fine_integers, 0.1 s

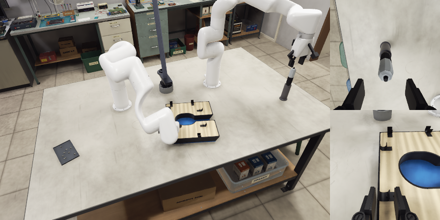R 436 -127 83, -79 25 -56, 31 95 -1, 28. L 396 670 265, 0 0 -100, 1 -100 0, 62. Camera 1276 -384 923, -74 21 -64, 32 95 -6
43646,-12706,8298,-3425,-21448,-1743,2810,39647,67001,26473,-31397,-133,-18,6214

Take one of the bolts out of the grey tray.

43522,-15249,10938,-5120,-21629,-2504,910,39654,66993,26482,-31397,-139,-18,6213
